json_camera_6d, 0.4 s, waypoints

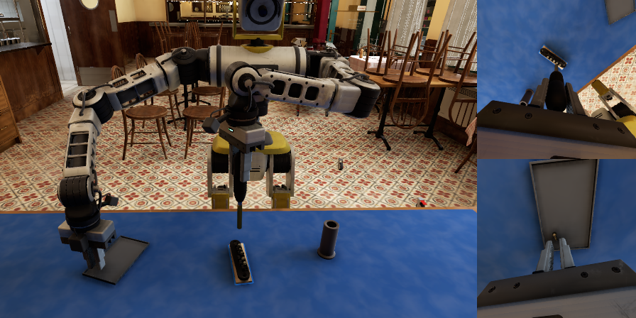R -351 257 736, -1 90 44, 99 8 -14, 13. L 3 30 678, -2 90 44, -54 -38 75, 31. Base. Camera 588, 2 -90 -44
{"right": {"position": [-0.351, 0.257, 0.736], "rotation": [0.161, -0.432, 0.887, 0.987, 0.082, -0.139], "gripper": 0.013}, "left": {"position": [0.003, 0.030, 0.678], "rotation": [-0.844, 0.219, -0.489, -0.536, -0.381, 0.754], "gripper": 0.031}, "base": [0.000, 0.000, 0.000]}

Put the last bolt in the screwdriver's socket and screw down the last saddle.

{"right": {"position": [-0.351, 0.271, 0.745], "rotation": [0.126, -0.435, 0.892, 0.992, 0.066, -0.108], "gripper": 0.013}, "left": {"position": [0.003, 0.029, 0.678], "rotation": [-0.844, 0.219, -0.489, -0.536, -0.381, 0.754], "gripper": 0.000}, "base": [0.000, 0.000, 0.000]}
